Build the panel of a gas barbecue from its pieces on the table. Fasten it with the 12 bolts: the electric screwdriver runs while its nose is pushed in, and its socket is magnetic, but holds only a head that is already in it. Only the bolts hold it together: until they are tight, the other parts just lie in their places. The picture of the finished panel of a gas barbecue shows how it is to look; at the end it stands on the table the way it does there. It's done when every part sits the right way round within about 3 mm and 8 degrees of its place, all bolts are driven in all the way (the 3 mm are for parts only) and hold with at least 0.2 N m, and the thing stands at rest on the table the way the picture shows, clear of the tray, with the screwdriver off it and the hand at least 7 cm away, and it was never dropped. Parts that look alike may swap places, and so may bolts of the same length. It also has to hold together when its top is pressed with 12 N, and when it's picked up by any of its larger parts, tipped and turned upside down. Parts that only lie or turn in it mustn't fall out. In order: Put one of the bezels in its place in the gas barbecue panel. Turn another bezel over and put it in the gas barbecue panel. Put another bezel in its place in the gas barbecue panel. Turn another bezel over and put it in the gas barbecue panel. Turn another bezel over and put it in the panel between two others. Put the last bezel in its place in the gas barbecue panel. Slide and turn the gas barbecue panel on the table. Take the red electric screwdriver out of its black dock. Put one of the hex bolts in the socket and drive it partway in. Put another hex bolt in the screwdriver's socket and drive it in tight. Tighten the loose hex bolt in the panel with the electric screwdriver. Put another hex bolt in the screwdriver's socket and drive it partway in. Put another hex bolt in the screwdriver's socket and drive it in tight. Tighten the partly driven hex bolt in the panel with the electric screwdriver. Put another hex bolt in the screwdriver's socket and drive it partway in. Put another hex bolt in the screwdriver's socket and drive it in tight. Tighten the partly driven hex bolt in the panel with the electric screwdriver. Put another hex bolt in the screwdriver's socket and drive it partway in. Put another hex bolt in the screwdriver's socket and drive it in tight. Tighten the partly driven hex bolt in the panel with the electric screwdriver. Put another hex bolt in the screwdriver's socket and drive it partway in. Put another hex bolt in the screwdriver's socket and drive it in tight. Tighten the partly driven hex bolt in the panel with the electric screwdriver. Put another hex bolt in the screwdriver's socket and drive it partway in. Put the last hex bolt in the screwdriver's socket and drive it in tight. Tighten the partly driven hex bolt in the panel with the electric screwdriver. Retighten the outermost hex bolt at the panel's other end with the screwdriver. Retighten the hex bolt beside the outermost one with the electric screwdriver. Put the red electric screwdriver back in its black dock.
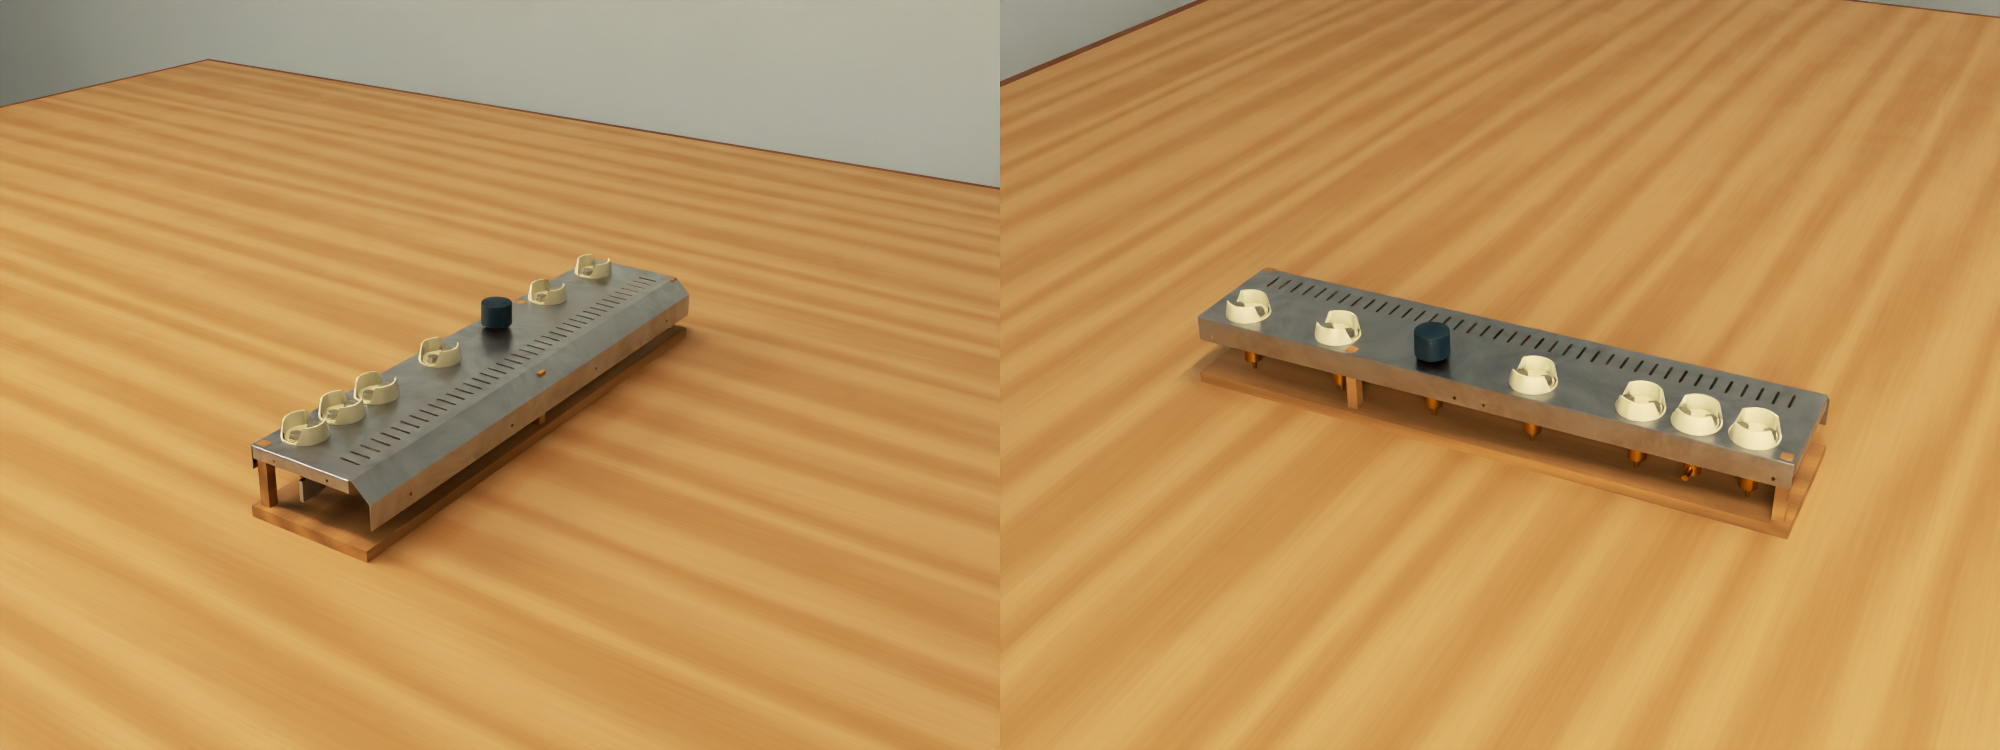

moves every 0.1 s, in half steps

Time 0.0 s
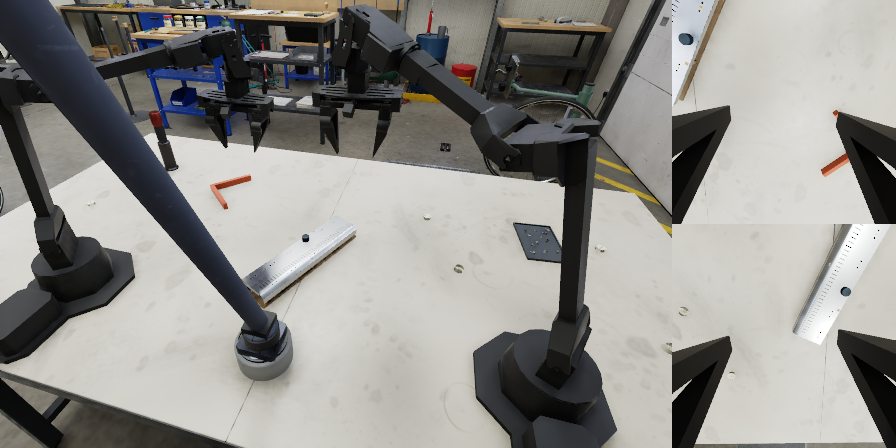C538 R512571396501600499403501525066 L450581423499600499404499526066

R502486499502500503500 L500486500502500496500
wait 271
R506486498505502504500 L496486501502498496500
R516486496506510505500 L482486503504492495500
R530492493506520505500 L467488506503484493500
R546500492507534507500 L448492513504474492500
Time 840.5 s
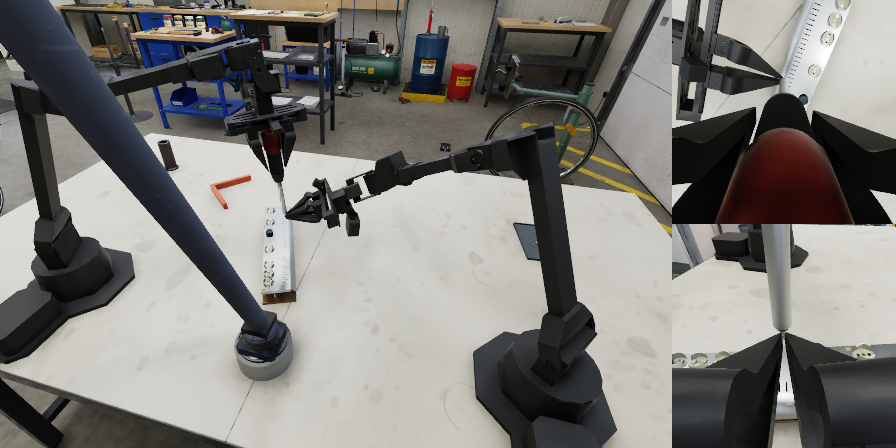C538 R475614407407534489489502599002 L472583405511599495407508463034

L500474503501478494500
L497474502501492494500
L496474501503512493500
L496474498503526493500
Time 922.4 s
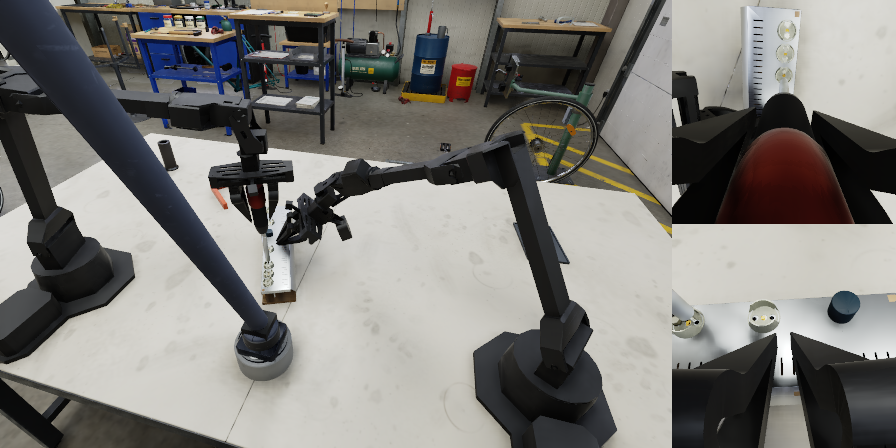C538 R469631404429570491490503599008 L465602386505600496401504491034

hold
hold
hold
hold
hold
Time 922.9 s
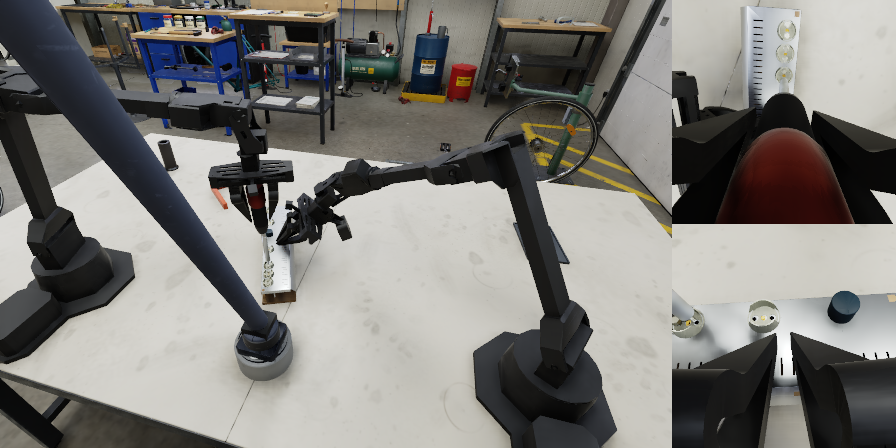C538 R469631404429570491490503599008 L465602386505600496401504491034

hold
hold
hold
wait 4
L501482502
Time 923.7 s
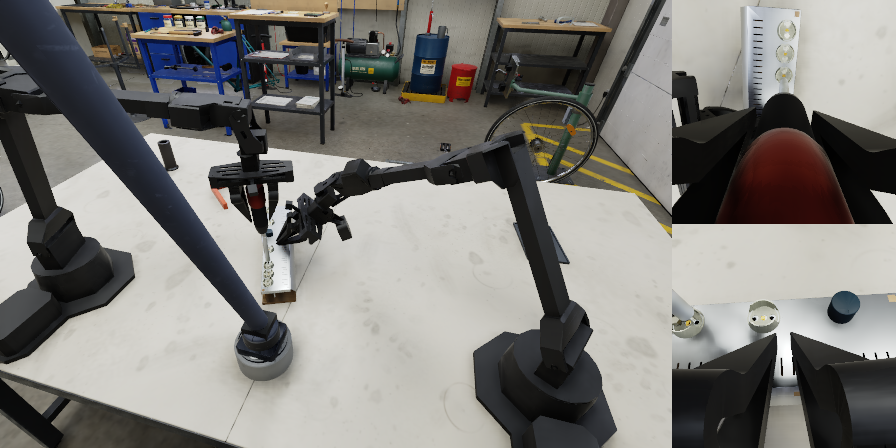C538 R469632404429570491490503599008 L464602386505600496401504491034

L503486500
L503490500
hold
hold
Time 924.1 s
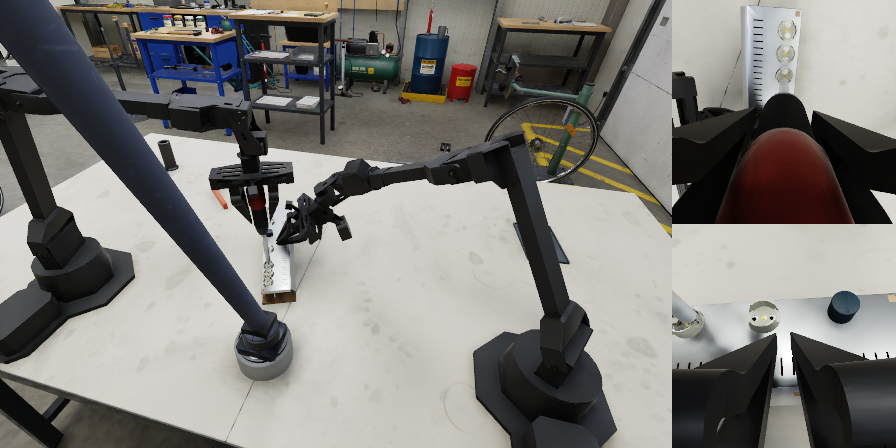C538 R469632404429570491490503599008 L465603386505600496401505491034

hold
hold
hold
hold
hold
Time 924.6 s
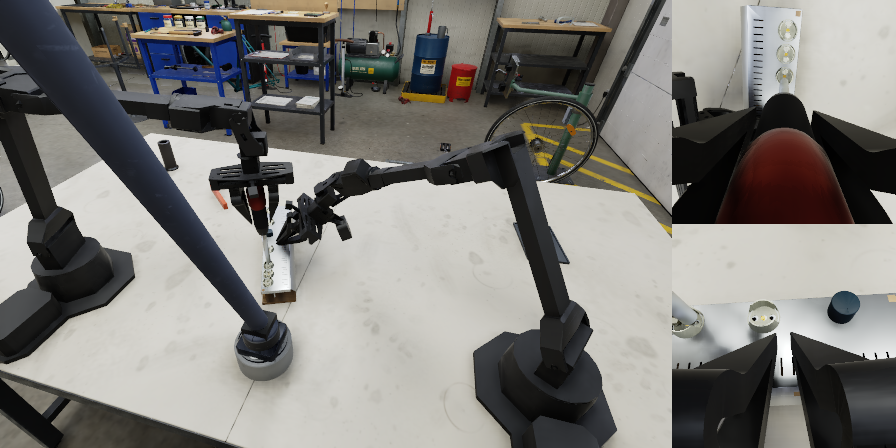C538 R469632404429570491490503599008 L465603386505600496401505491034

hold
hold
hold
hold
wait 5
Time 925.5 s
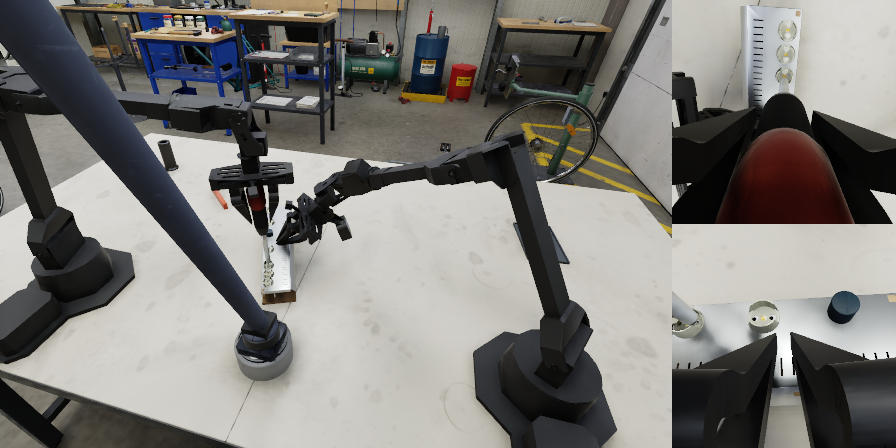C538 R469632404429570491490503599008 L465603386505600496401505491034

hold
hold
hold
hold
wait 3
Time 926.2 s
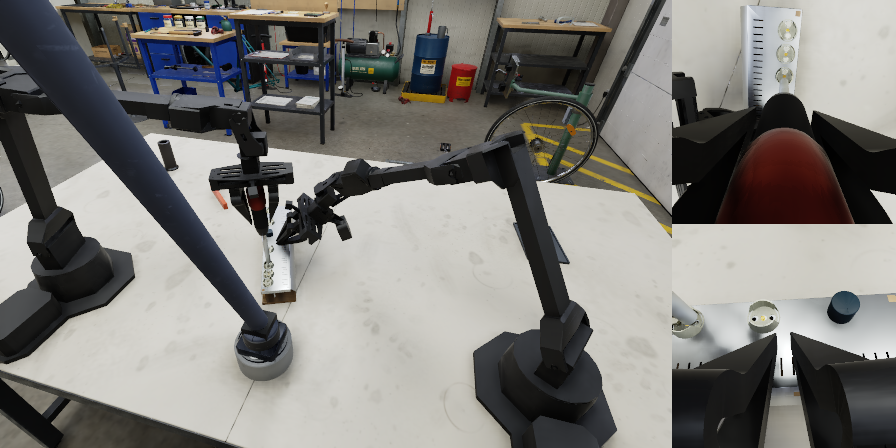C538 R469632404429570491490503599008 L465603386505600496401505491034

hold
hold
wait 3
L502484499
L502486499
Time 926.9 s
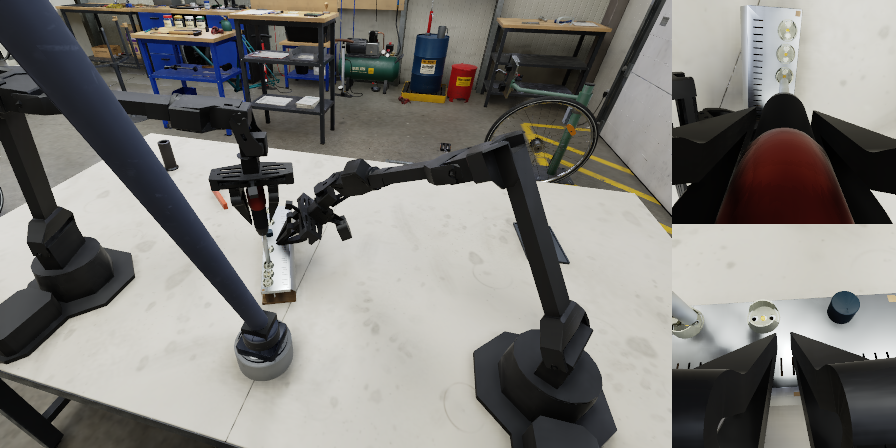C538 R469632404429570491490503599008 L465604386505600496401505491034

L502488499
hold
hold
hold
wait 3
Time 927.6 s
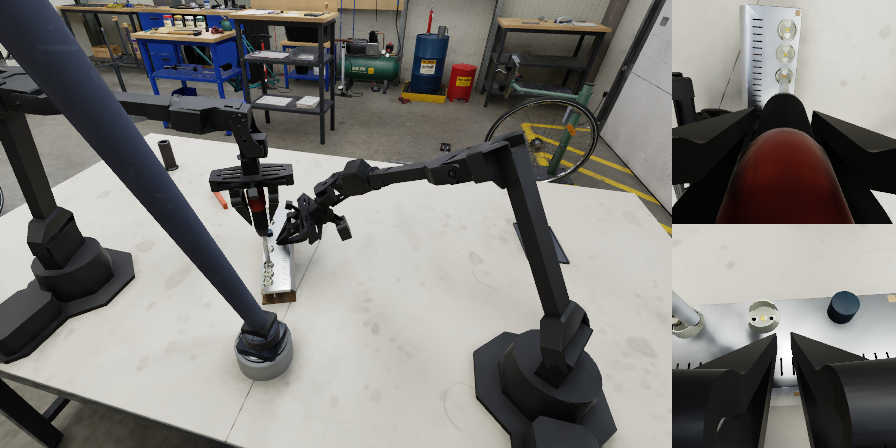C538 R469632404429570491490503599008 L464604386505600496401505491034

hold
hold
hold
hold
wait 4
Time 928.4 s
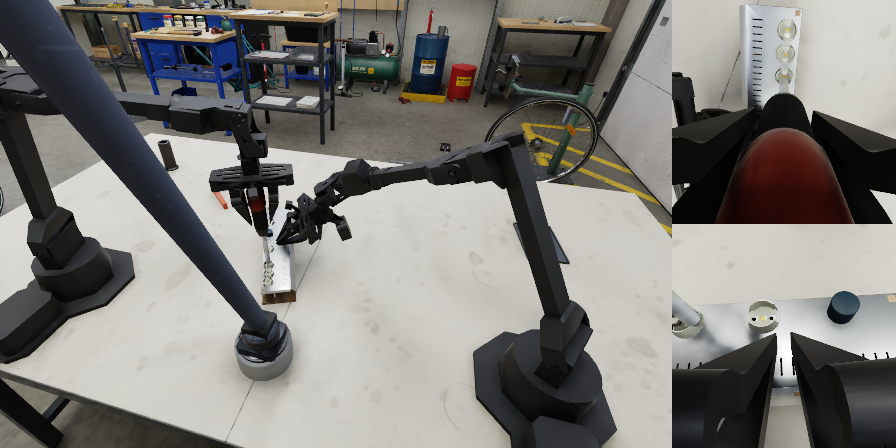C538 R469632404429570491490503599008 L464604386505600496401505491034

hold
hold
hold
hold
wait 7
